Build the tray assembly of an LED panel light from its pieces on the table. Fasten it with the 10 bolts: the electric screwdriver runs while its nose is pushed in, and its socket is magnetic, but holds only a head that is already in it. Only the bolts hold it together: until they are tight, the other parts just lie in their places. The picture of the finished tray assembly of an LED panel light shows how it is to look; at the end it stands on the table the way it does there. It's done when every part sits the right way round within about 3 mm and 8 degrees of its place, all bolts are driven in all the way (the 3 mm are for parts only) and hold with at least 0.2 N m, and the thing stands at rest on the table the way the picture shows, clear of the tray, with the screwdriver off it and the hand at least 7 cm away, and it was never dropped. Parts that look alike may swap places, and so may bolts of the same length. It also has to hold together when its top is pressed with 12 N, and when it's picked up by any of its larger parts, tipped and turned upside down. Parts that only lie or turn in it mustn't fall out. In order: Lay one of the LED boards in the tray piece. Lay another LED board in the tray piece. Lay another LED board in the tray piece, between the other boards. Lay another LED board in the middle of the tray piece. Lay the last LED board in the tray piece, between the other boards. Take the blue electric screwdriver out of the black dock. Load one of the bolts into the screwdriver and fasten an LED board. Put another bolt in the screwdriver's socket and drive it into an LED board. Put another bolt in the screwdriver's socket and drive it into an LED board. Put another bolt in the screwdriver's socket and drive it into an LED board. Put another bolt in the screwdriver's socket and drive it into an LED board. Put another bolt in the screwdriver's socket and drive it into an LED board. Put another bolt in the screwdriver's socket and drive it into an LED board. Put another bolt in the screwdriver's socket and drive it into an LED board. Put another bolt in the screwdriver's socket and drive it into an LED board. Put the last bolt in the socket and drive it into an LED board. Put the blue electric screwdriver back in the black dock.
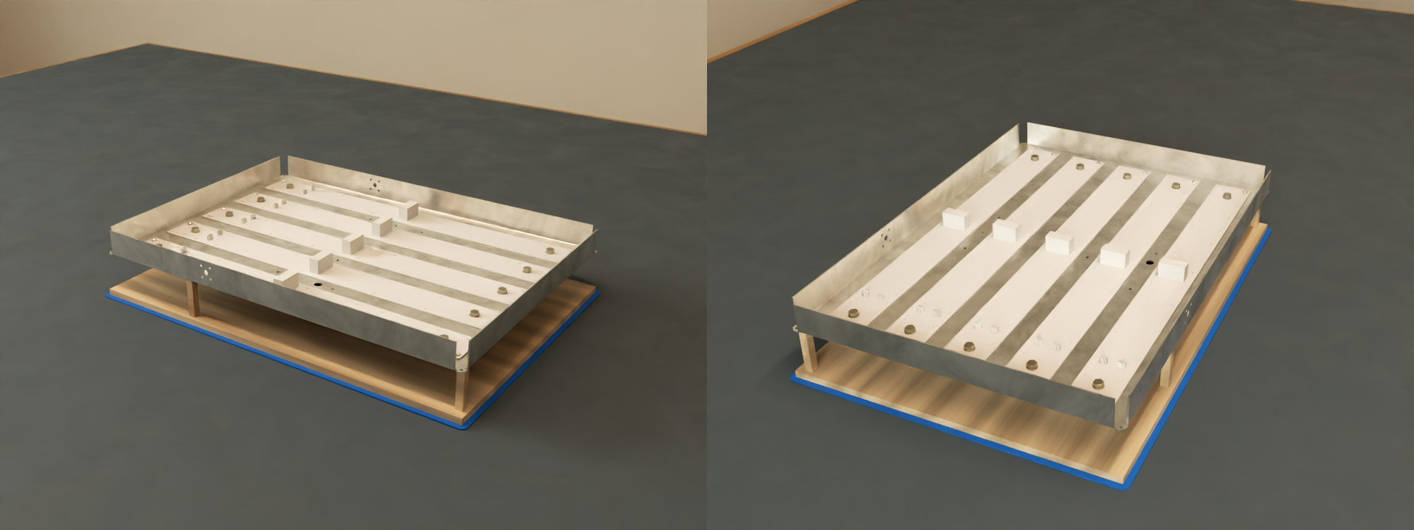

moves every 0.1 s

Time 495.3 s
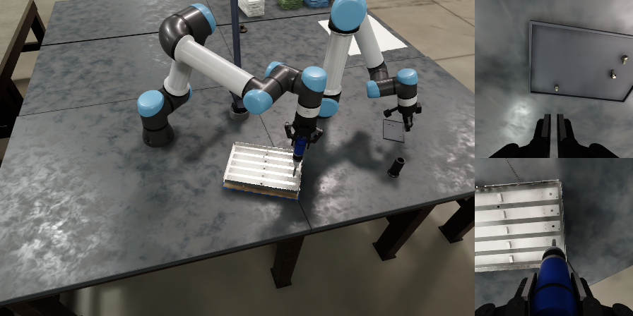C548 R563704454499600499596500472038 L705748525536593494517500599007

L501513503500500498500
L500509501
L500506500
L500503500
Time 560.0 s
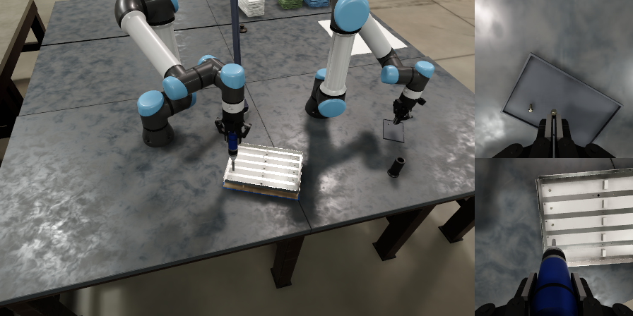C548 R501708466499600499596500472038 L698749539497600499522500402002

R501481501 L497473498500498501500
R502472500 L494467494501495503500
R504467500500501500500 L485469485503487506500
R509466499500503500500 L476476477504480509500
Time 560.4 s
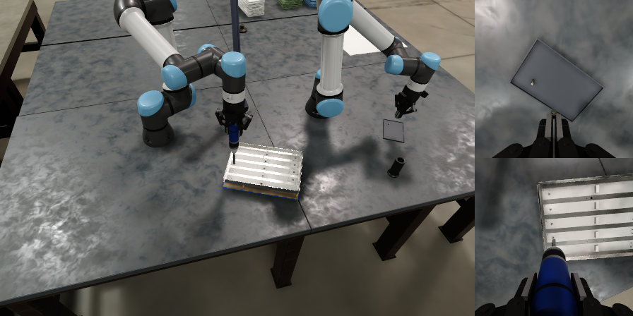C548 R502698466499600499596500472038 L694738536493600500531502405002

R520474498500506500500 L471489473506477511500
R532485496500510500500 L470500471507476512500
R541493496501512500500 L469505471508476511500
R548496495500514499500 L467506472509476511500
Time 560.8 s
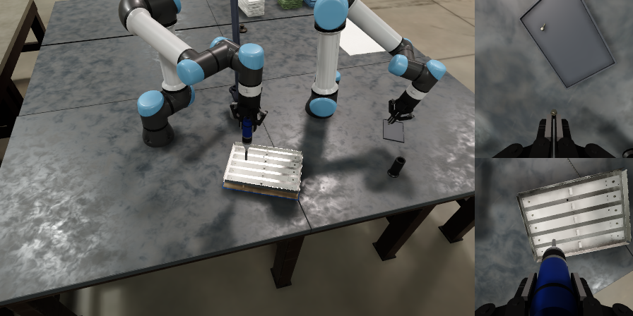C548 R517690464498600500590501456038 L679736523475597506564521426002

R551497495500515499500 L468506473510476511500
R552497496500516499500 L470505473510476510500
R551497496500516499500 L470505472511476509500
R551497496500515499500 L470506471513477510500
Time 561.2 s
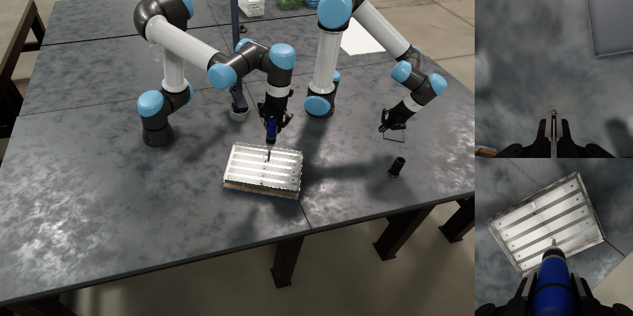C548 R540689462498600499577501436038 L666738511459591511581541458002

R551497495500515499500 L469506471514478510500
R551497494500516499500 L469506472514478509500
R550498493500516499500 L469506473515478508500
R550497494500515499500 L469506472516479508500
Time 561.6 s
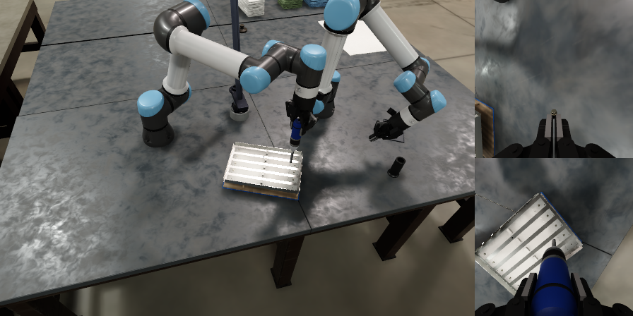C548 R562689459498600499560501420038 L652740499445582515583556496002

R552497495500515499500 L469505471518480508500
R552497496500515499500 L469505472518480508500
R552498495500516500500 L468505472519480508500
R550498495500515500500 L468504472519481508500
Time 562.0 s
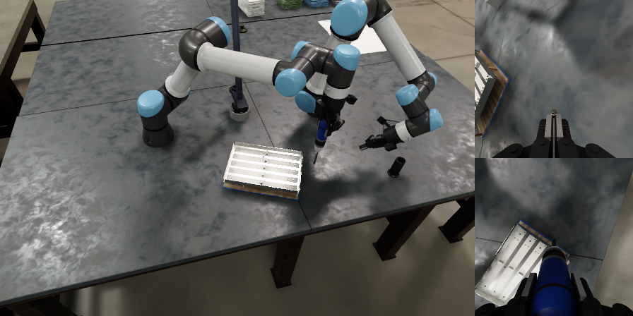C548 R582688458497600499542500409038 L640742488433572519574560531002

R544499495500513499500 L469505472520483507500
R536501496500510499500 L469505471521484507500
R526506497500507499500 L469506471522484507500
R516511498500505499500 L469506471523484507500
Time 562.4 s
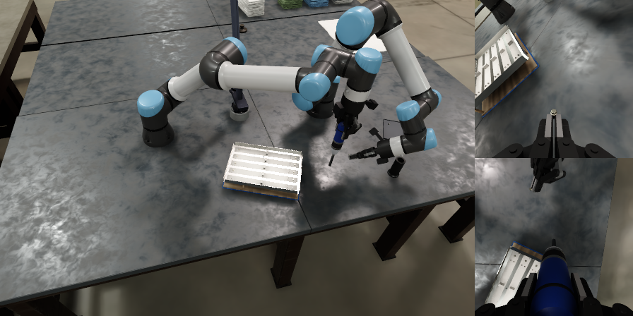C548 R599690456498600499526500403038 L625744475421557523555548568002

R508510499 L468506471524485507500
R502508499500501500500 L468505472523487506500
R501506500 L468505471524488506500
R501504500 L470505472523489505500
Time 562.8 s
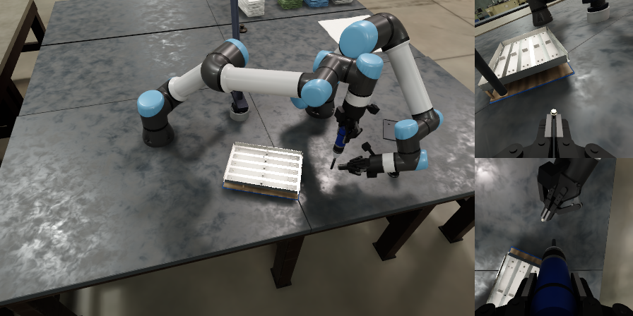C548 R600694456498600499524500403038 L612746462413542526538523590002

L476504478519491505500
L481503482516493504500
L486503488512495503500
L490503492508497502500
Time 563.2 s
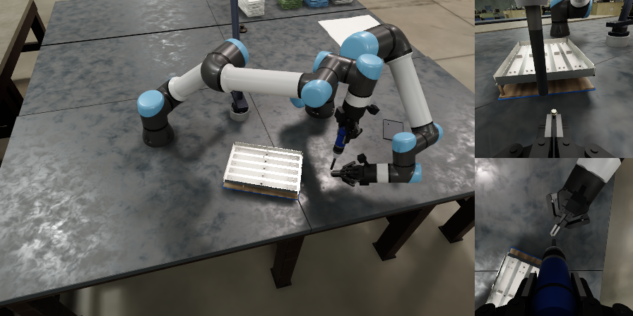C548 R600694456498600499524500403038 L604747456409532526529504596002

L494502494505498501500
L496501496504499501500
hold
hold
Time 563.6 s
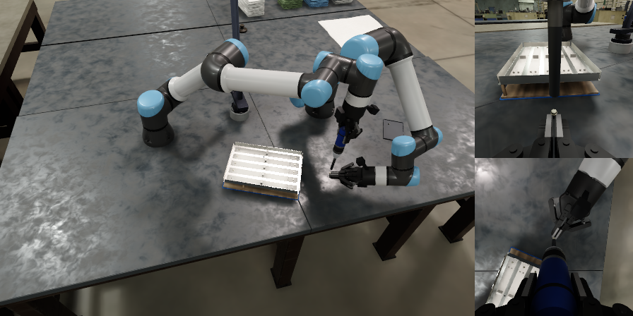C548 R600694456498600499524500403038 L603748454408530526528500596002

hold
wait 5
R499503500
R499508500
R500510500
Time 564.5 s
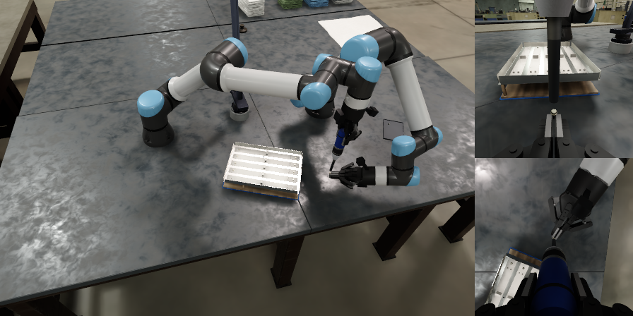C548 R600696455498600499524500403038 L603748454408530526528500596002

R500508500
R500506500 L500499499
R500504500
hold
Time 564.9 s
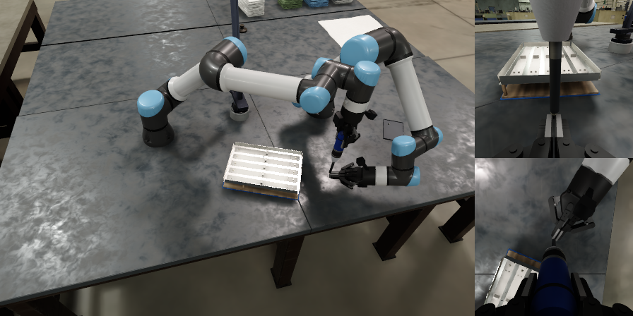C548 R600700455498600499524500403038 L603748454408530526528500596002

R500500500
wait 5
R500500500500497500500
R500500500500493500500
R500500500500486500500
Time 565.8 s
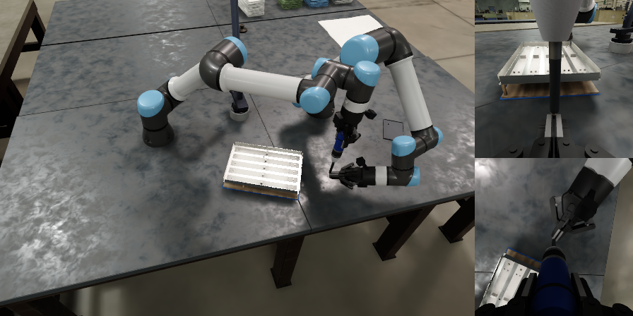C548 R600700455498600499527500404038 L603748454408530526528500596002

R499500500500478500500
R499500500500472500500
R499499500500470500500
R500500500500471500500
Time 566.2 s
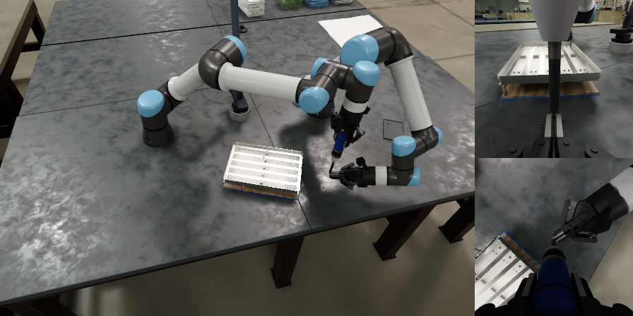C548 R600700455498600499563500423038 L603748454408530526528500596002

R500500500500471500500
R499499500500471500500
R499499500500471500500
R499500499500476500500
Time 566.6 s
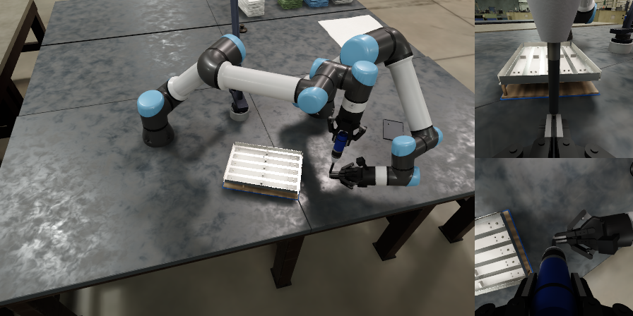C548 R600700455499600499590500457038 L603748454408530526528500596002

R500501500500488500500
R500501500500499500500
R500501500500506500500
R500500500500508500500
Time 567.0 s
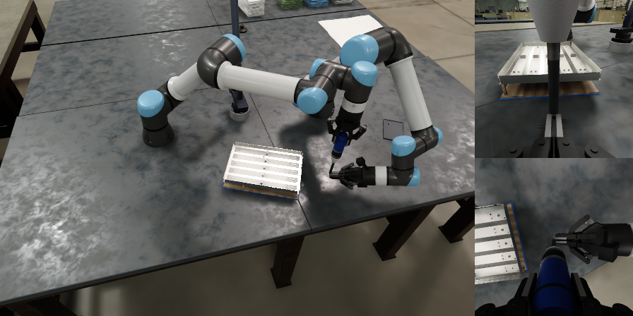C548 R599700455500600499593500464038 L603748454408530526528500596002

hold
hold
hold
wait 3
R500500500500499500500
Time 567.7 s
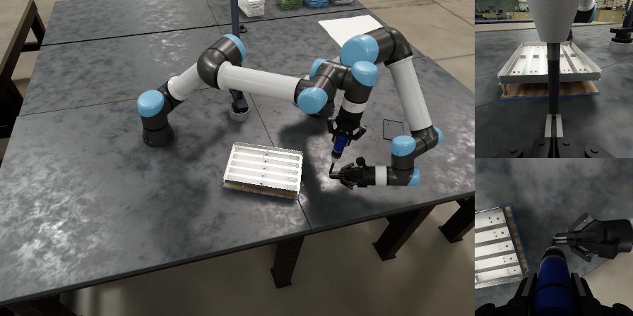C548 R600700455499600499592500460038 L603748454408530526528500596002

R500500500500494500500
R500500500500487500500
R499500500500479500500
R499499500500473500500
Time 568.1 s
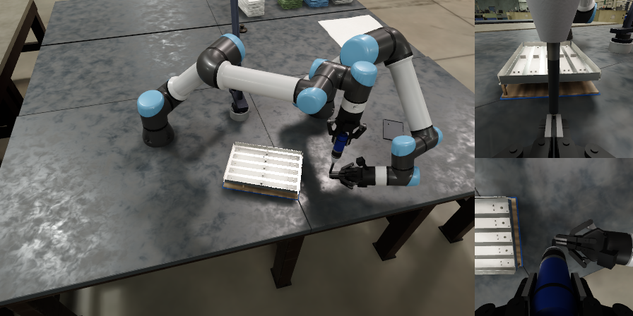C548 R599700455500600499599500484038 L602748454408530526527500596002

R499499500500471500500
R500500499500470500500
R500500499500470500500
R500500499500471500500
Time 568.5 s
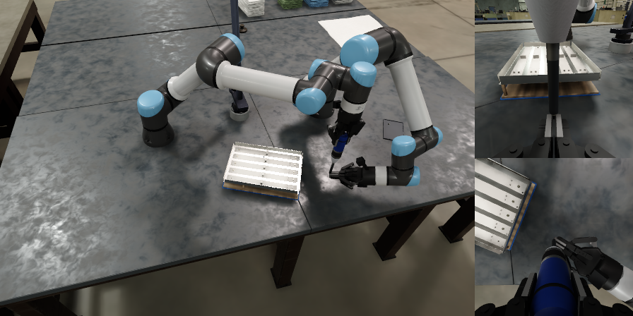C548 R599700455501600499597500523038 L603748454408530526528500596002

R500500499500470500500
R499499499500474500500
R499499500500485500500
R500500500500497501500
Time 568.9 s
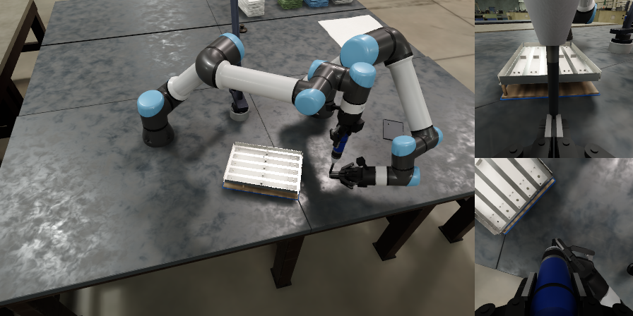C548 R599700455501600500583499556038 L603748454408530526528500596002

R500500500500505501500
R499500500500508500500
R499499500500506500500
hold
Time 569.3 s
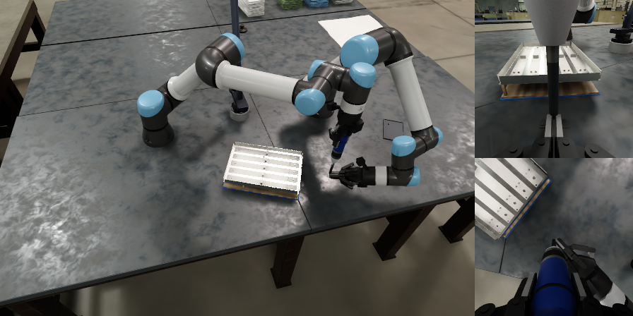C548 R599700455501600500587499549038 L603748454408530526528500596002

hold
R500500500
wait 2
L500500500500500500514
hold
L500500500500500500504
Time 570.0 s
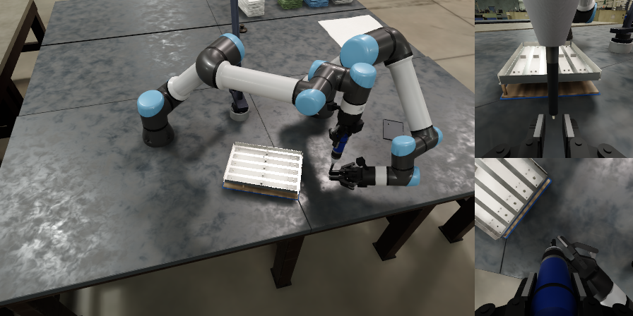C548 R599701455500600500587500549038 L602748454408530526528500596019

R500497500
R500495500
R500493500
R500492500
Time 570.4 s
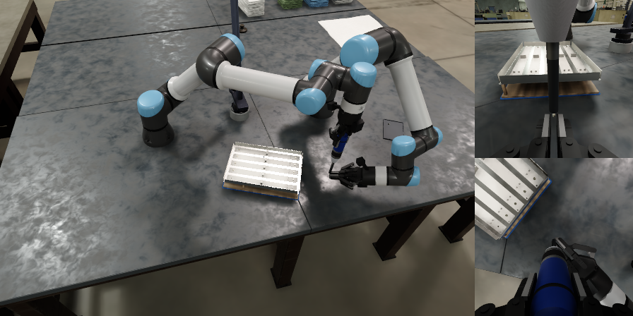C548 R599700455500600500587500549038 L603748454408530526528500596007

R500490500
R500489500
R500490500
R500491500
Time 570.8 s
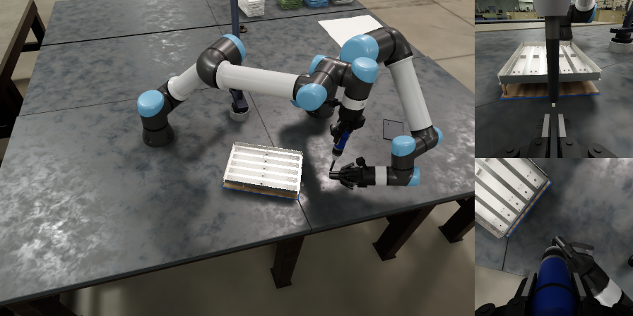C548 R599696455501600500587500549038 L602748454408530526528500596006

R500494500
hold
hold
hold
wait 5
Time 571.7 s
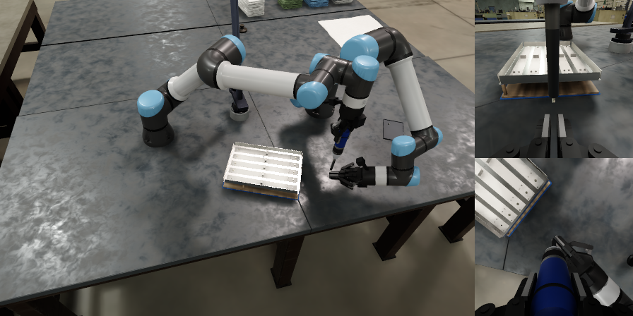C548 R599694455501600500587500549038 L603748454408530526528500596006

hold
hold
hold
hold
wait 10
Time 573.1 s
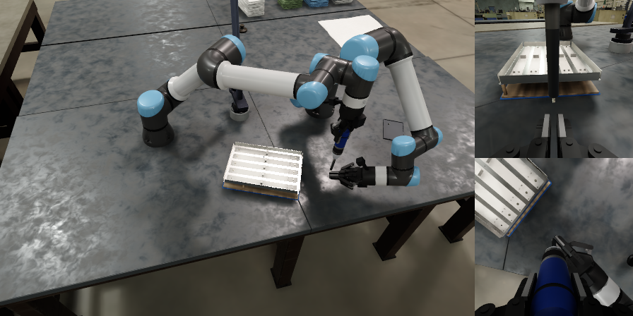C548 R599694455501600500587500549038 L603748454408530526528500596006

hold
hold
R499498500 L501500500500500500507
R497495500500502500500 L507500498
R494491499500504500500 L515500496500500500493
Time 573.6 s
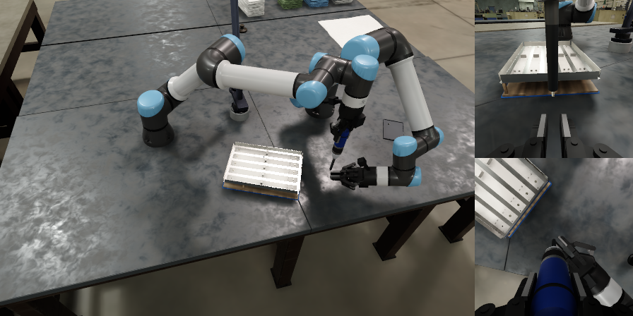C548 R598693455501600500588500547038 L605748453408530526528500596013

R486492496500508500500 L526500498500499499500
R477496493500513500500 L532501503500499497500
R468497491500519500500 L530500516500499493500
R462496490500523500500 L525498529501499489500
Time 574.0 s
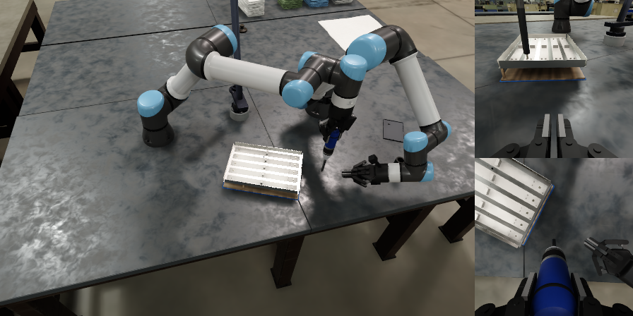C548 R587692452501600500597500525038 L617748458410537525526498597006

R458495489500525500500 L520497540501499486500
R456496488500525500500 L517499546501499485500
R458497489500524500500 L520498548500498484500
R464499490500521501500 L524497547500498483500
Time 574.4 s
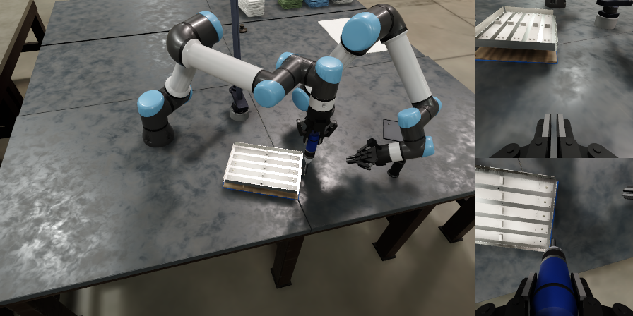C548 R569692447501600499599499488038 L627747477419555522521492597006

R470508491500518501500 L529496546500498482500
R479517494500513501500 L532497542501497482500
R488522497500507501500 L536497540501497482500
R496519498 L537497539500497482500
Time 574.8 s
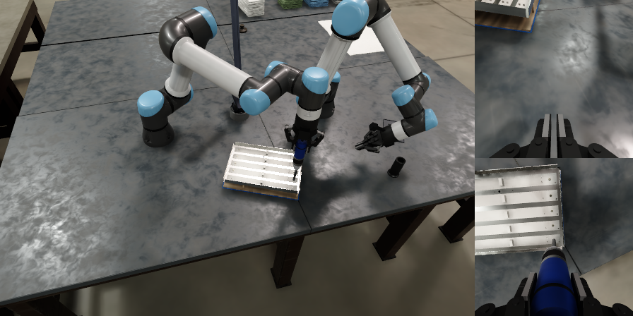C548 R561699444500600499596500472038 L641746495434573518513488598006

R499514499 L538498538500497483500
R500509500 L538498537500497483500
R500505500 L538499536500496483500
R500504500 L539499536499496482500
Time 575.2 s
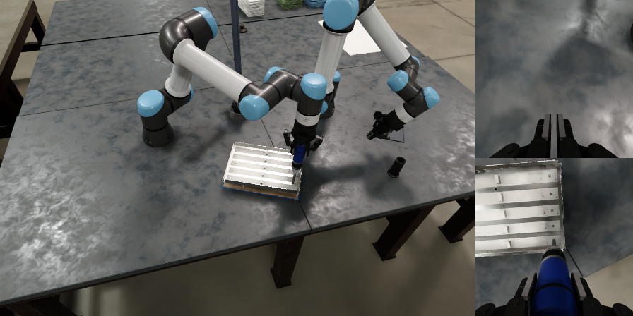C548 R561703444500600499596500473038 L656745509450586513505487599006

L538500536499496483500
L539499536499496483500
L539499536499496483500
L541498538499495483500
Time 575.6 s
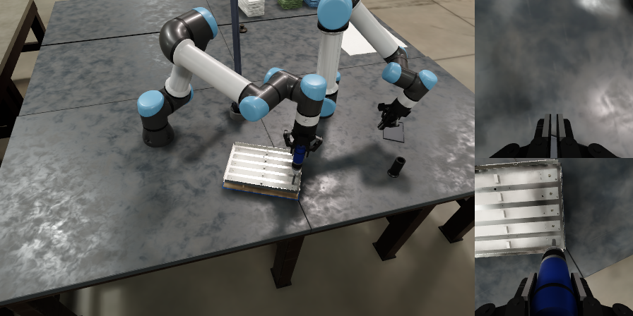C548 R561704444500600499596500473038 L675745527474596507494491599006

L541497538498495483500
L541497536498495483500
L537499533498495485500
L531502528498496487500
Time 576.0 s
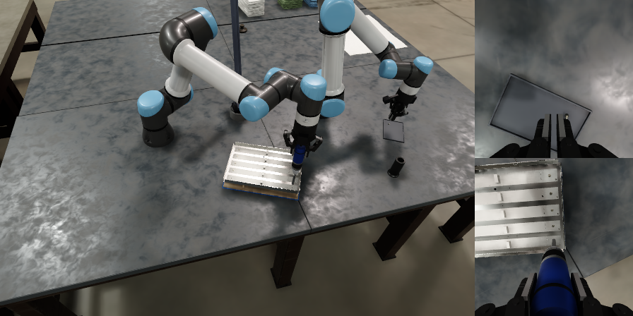C548 R561704444500600499596500473038 L692744542495600501484498599006

L523508521499497490500
L515515514499498493500
L508517507
L502515502500500498500
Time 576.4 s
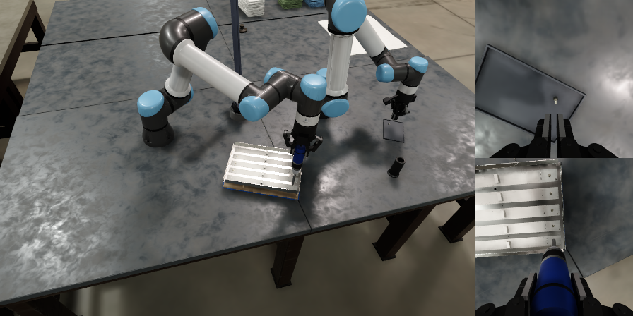C548 R561704444500600499596500473038 L698750547503600500482501598006

L500511501
L500508501
hold
hold
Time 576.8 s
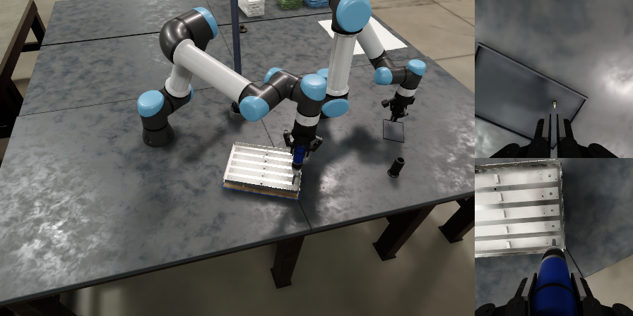C548 R561704444500600499596500473038 L698753547503600500482501598006

hold
hold
hold
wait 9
R500500499 L500503500
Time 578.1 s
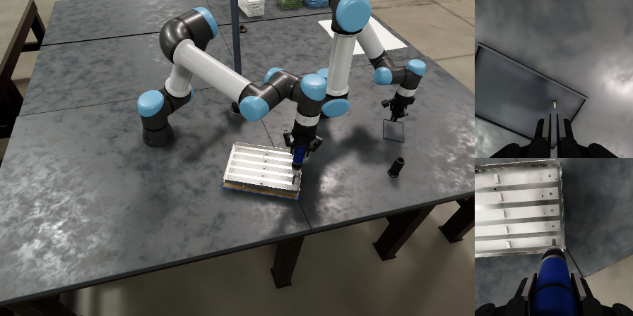C548 R561704444500600499596500473038 L698753547504600500482501598006

R500503497 L501508501
R500506496 L501512501
R500505497 L501512501
R500503499 L500510500
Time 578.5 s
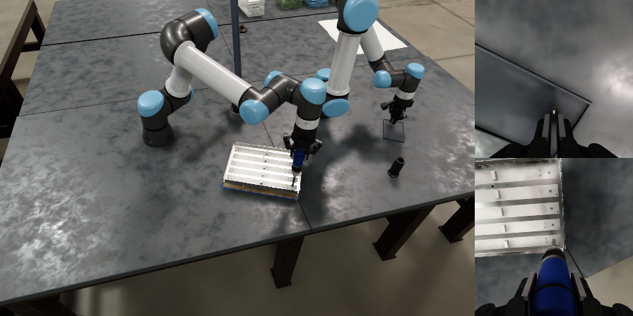C548 R561707443500600499596500473038 L699758548503600500482501598006

L499506500
L498504500
hold
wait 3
L499501500500500500500
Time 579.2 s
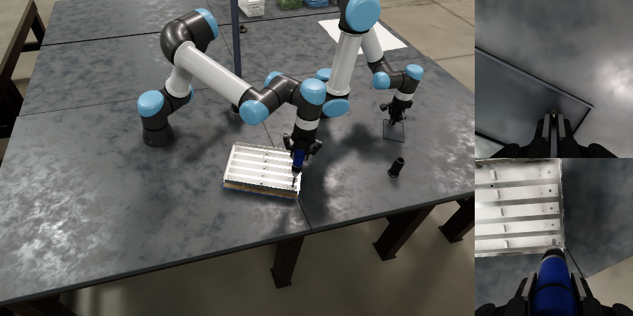C548 R561707443500600499596500473038 L698759548504600500482501598006

hold
R500499500
R500500500
hold
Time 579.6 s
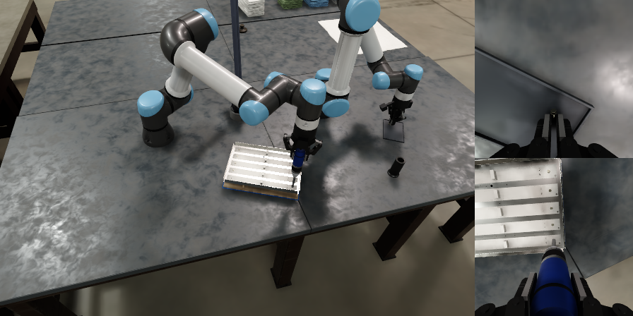C548 R561707443500600499596500473038 L698759548504600500482501598006

R500500499
R501500499
R501500499
R500501500
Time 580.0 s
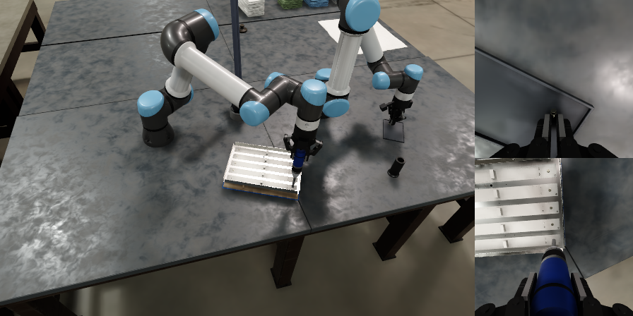C548 R561707443499600499596500473038 L698759548504600500482501598006

R499500502
hold
R500500500
hold
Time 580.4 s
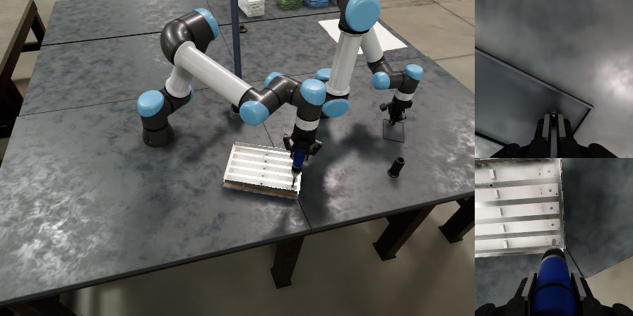C548 R561707443499600499596500473038 L698759548504600500482501598006

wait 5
R500500500
R500501500
R500503500
hold
hold
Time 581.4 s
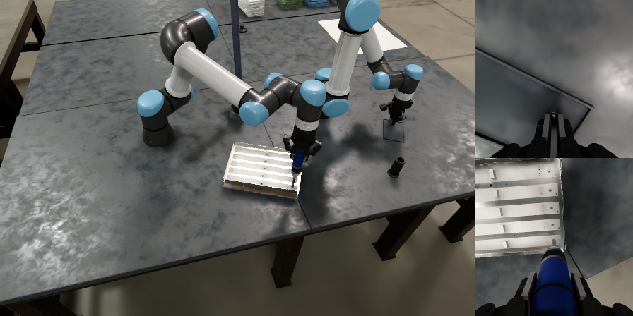C548 R561708443499600499596500473038 L698759548504600500482501598006

R500502500
hold
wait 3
R500503500
L500501500500500500494
